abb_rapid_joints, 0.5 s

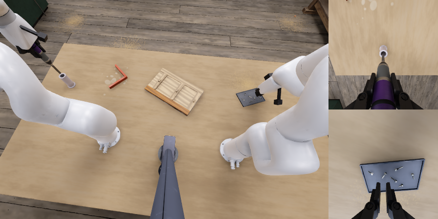R joints 96 4 -121 152 18 26 121, 398 -490 64, 11 4 -99, -30 95 0, 11. L joints 7 -11 -50 116 -9 72 -130, 356 657 281, 0 0 -100, -100 0 0, 29. Camera -100 7 785, 41 5 -91, 12 -99 0
T_ROB_R: MoveAbsJ [95.6,4.0,-121.0,152.2,18.3,26.2,121.0], vmax, fine, tool0;
T_ROB_R: g_MoveTo 11.0;
T_ROB_L: MoveAbsJ [6.8,-11.4,-50.3,115.7,-9.5,72.0,-130.1], vmax, fine, tool0;
T_ROB_L: g_MoveTo 29.4;

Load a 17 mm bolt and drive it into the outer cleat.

T_ROB_R: MoveAbsJ [98.0,2.6,-122.1,154.4,12.2,19.7,154.6], vmax, fine, tool0;
T_ROB_L: MoveAbsJ [6.8,-11.5,-50.3,115.6,-9.5,72.1,-130.1], vmax, fine, tool0;
T_ROB_L: g_MoveTo 0.0;
